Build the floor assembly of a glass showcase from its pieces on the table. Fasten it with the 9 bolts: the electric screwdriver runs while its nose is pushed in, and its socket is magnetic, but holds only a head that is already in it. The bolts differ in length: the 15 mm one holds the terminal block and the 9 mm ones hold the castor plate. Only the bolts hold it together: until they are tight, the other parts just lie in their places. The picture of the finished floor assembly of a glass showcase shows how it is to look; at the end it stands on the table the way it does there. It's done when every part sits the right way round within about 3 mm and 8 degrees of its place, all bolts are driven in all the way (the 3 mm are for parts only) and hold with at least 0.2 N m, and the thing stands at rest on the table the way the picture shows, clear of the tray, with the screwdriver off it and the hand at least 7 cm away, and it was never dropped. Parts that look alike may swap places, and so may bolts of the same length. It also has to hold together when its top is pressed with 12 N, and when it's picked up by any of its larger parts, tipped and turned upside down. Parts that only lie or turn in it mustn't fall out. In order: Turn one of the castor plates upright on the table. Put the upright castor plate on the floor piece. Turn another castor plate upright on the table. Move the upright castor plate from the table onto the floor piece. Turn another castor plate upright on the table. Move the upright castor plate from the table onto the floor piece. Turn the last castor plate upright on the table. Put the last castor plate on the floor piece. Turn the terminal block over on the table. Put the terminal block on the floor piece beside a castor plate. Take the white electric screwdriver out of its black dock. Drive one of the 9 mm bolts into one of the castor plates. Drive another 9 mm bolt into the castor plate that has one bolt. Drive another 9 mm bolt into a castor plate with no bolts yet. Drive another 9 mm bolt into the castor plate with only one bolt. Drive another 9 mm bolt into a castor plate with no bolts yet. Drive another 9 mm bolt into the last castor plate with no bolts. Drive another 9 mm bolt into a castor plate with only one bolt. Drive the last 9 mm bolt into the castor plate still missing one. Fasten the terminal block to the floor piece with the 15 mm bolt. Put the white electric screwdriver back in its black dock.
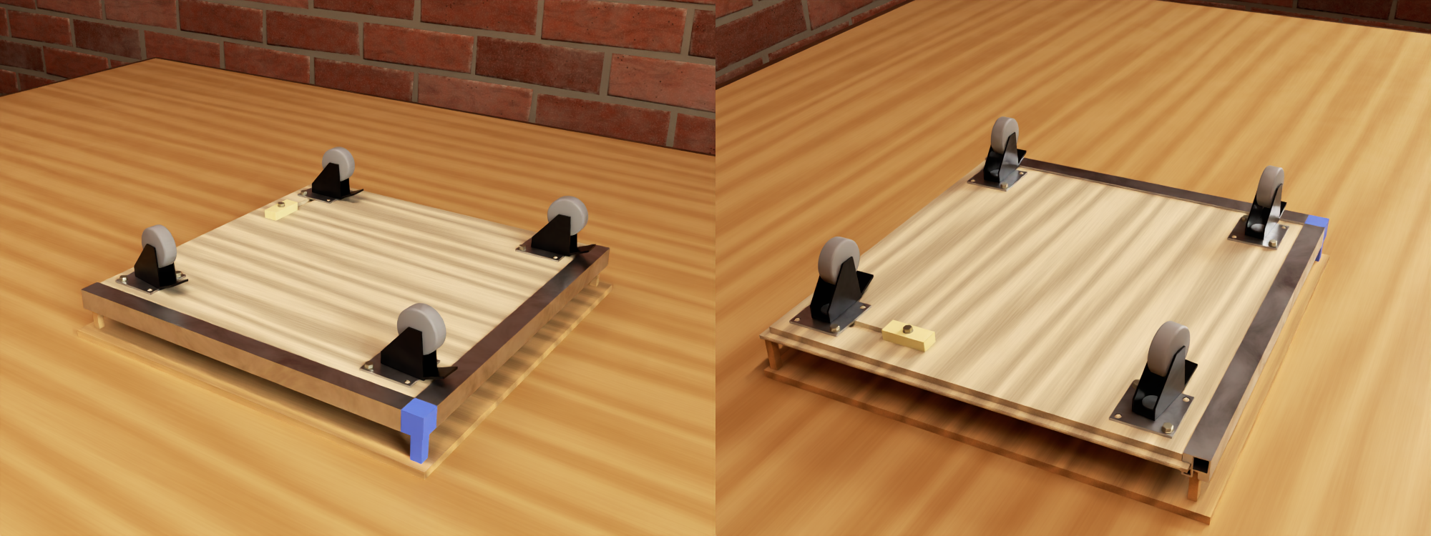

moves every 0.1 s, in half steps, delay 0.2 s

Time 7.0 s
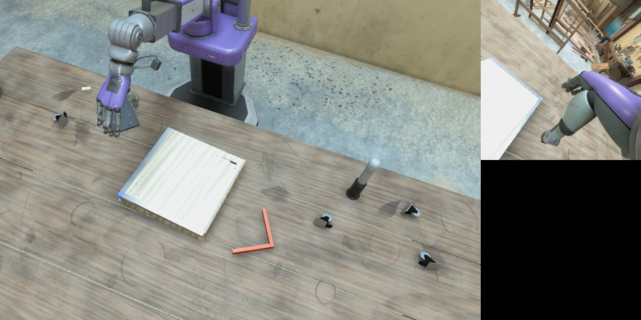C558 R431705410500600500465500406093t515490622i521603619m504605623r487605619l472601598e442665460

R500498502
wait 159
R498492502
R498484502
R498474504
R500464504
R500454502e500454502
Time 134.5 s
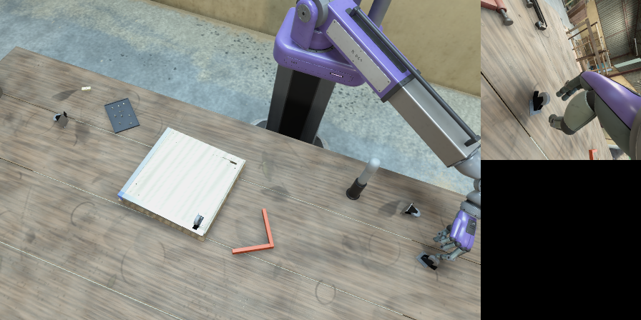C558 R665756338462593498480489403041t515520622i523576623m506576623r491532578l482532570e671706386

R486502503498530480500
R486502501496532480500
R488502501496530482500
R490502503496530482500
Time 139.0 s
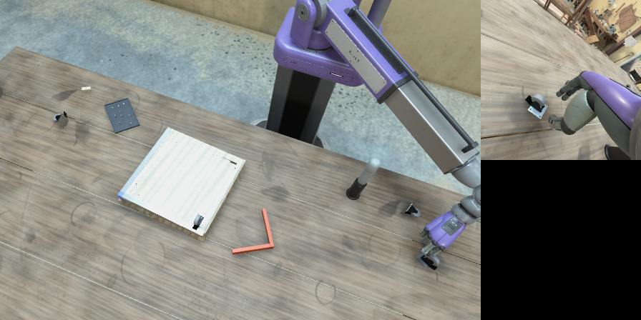C558 R661759338500600501423500437041t515519622i523576623m506576623r491532578l482532570e665703379

R518518477500508500500
R516526479500508500500
R509532487
R502534494
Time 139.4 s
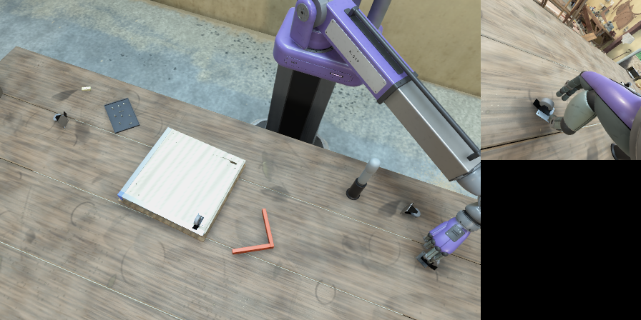C558 R664763334500600500419500441041t515519622i523576623m506576623r491532578l482532570e670707373

R498528500
R498520502
R498512502
hold
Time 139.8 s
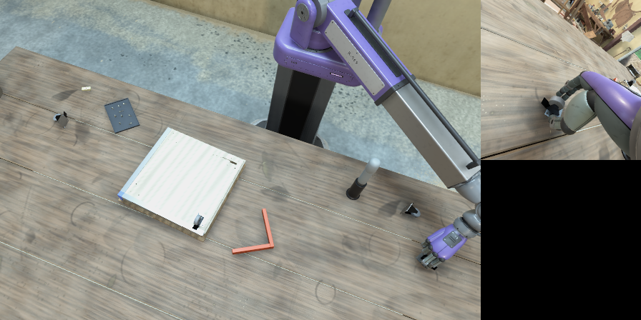C558 R665770333500600500419500441041t515519622i523576623m506576623r491532578l482532570e671713372

hold
hold
R500498500
hold
Rt500501500i500495500m500499500
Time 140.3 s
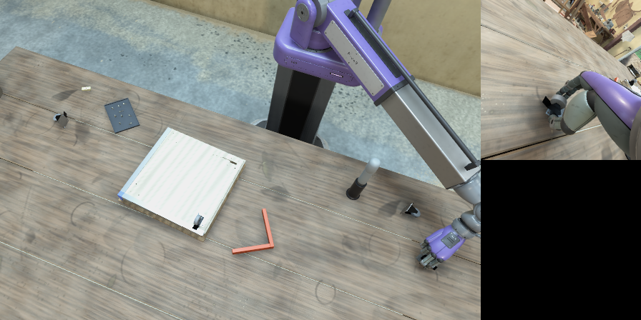C558 R665771333500600500419500441041t515519622i523576623m506576623r491532578l482532570e671714372

Rt500505500i500492500m500495500
Ri500491500
Rt500505500i500491499m500495500
Rt500504500i500491499m500495500
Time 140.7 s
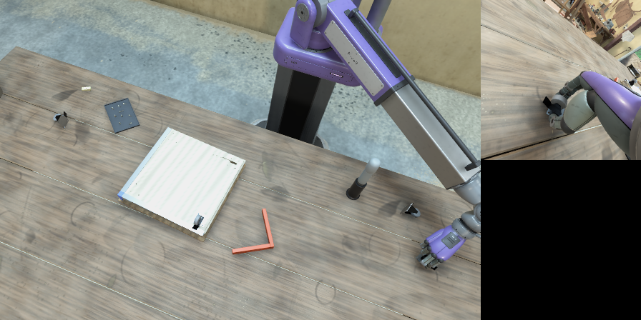C558 R665771333500600500419500441032t515523622i523568623m506572623r491532578l482532570e671714372

Rt500504500m500495500
Rt500504500i500498500m500495500
Rt500504500i500503500m500495500
Rt500505500m500495500
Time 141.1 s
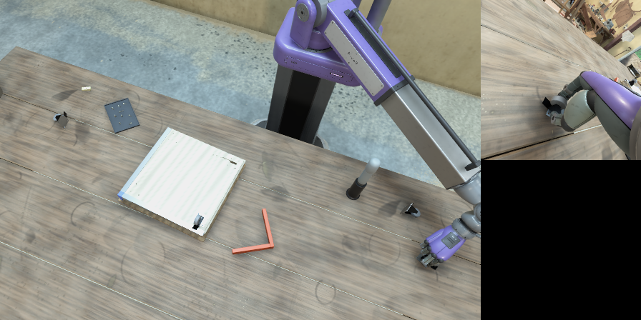C558 R665771333500600500419500441021t515528622i523561623m506566623r491532578l482532570e671714372

Rt500505500m500495500
Rt500505500m500495500
Rt500505500
Rt500505498i500496499m500497498
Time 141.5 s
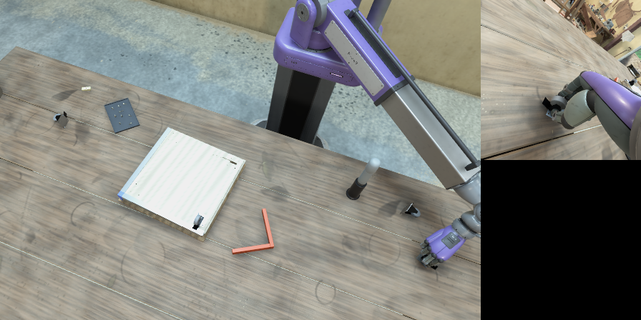C558 R665771333500600500419500441015t515532622i523564623m506561624r491532578l482532570e671714372

Rt501512495i499492498m499494496r500499496l501500497
Rt502517492i499490497m499490495l501499496
Ri499492498r500499496
Rt501516494r500499496l501499496
Rr500499496l501500496
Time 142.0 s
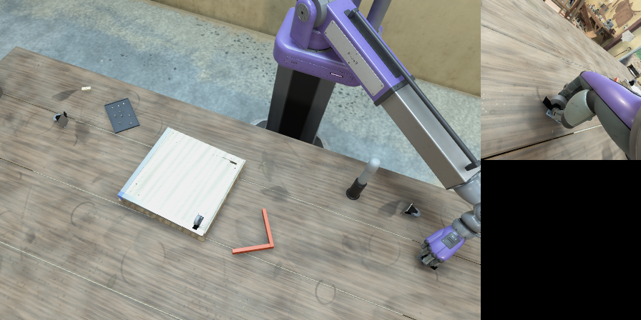C558 R665771333500600500419500441011t516535621i523561622m506560622r491531575l483532567e671714372

Rr500499496l501500496
Rr500499496l501500496
Rr500499496l501500496
Rr500499496l500500496
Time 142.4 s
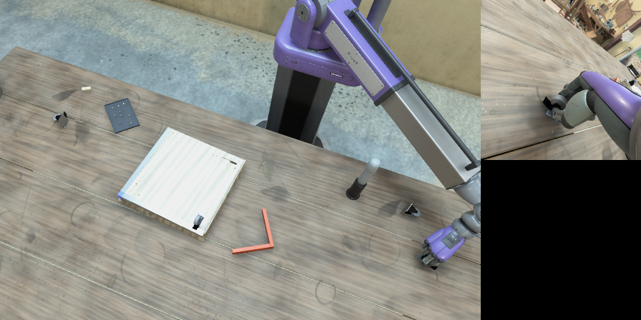C558 R665771333500600500419500441011t516535621i523561622m506560622r492529571l483531561e671714372

R498496502r500499496
R498492502r500500496
R498484502r500500496
R498472502
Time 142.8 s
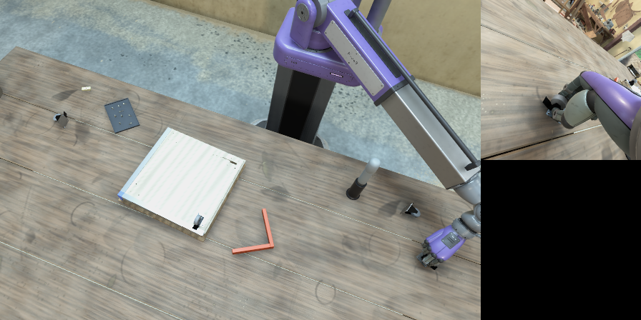C558 R665770333500600500419500441011t516535621i523561622m506560622r492528566l483531557e671713372

R490462503500502500500
R471460508500504500500
R449466514500506500500t500515494
R426480522500510500500
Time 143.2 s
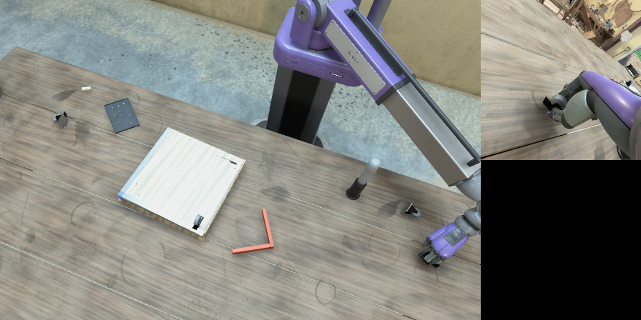C558 R662763333500600500418500442011t516535621i523561622m506560622r492528565l483531557e668707373

R409492528500512500500
R405494532500512500500
R403492532500512500500
R405492530502512502500
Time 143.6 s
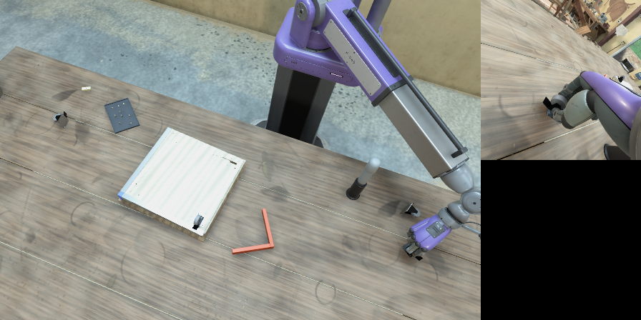C558 R644761339500600500414500449011t515535621i523560622m506560623r492528565l483531557e653705378

R405490530502514502500
R405490534500514502500
R405490536500514500500i499492498
R405488534500516500500
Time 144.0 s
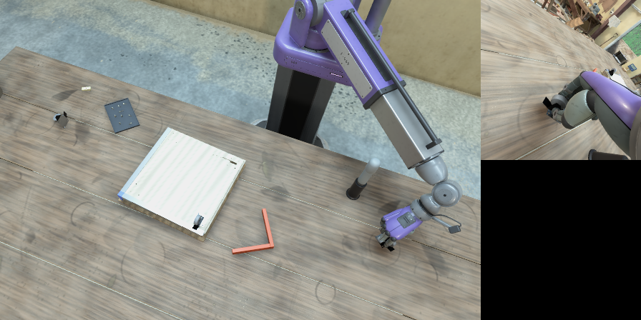C558 R624759346500600500410500457011t515535621i523560622m506560623r492528565l483531557e636703383

R403486530500516502500
R401486528500516502500
R403486526500516502500
R405486528500518502500
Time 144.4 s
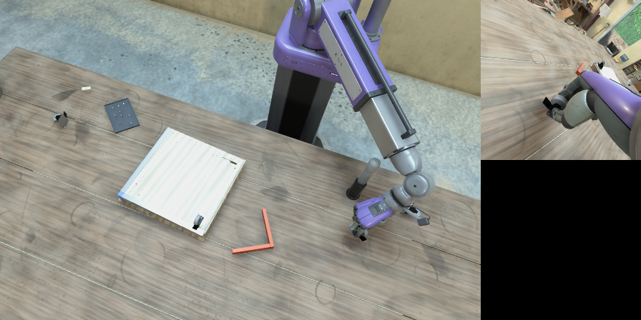C558 R603757352500600500405500468010t515535621i524560622m506560623r492528565l483531557e620701388

R405488528500518500500
R405488530500518500500
R403486532500520502500
R405486530500520502500
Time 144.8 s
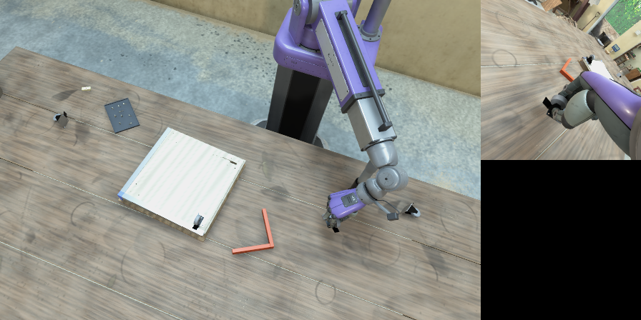C558 R583755358501600500402501481010t515535621i524560622m506560623r492528565l483531557e603698391

R405486528500520502500
R409488530500520502500
R409490532500520502500
R407492530498522502500
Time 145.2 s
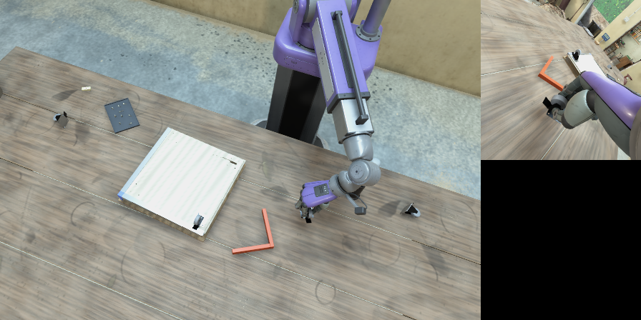C558 R563752364500600499400500496010t515535621i524560622m506560623r492528565l483531557e588696394

R405494528498522502500
R403494526498522502500
R399494528498522502500
R399492534498522502500
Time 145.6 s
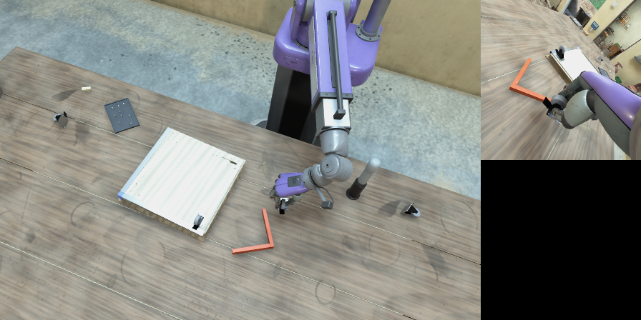C558 R542751370500600498401500512010t515535621i524560622m506560623r492528565l483531557e572695397

R401492536498522502500
R401490534498524502500
R401488530498524502500
R401488528498522502500
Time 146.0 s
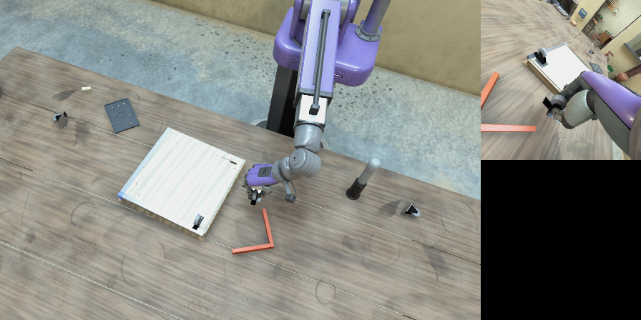C558 R521750377499600496404500528010t515535621i524560622m506560623r492528565l483531557e554694399

R414490525498518502500
R434490519500514502500
R459492513500510502500
R481496506
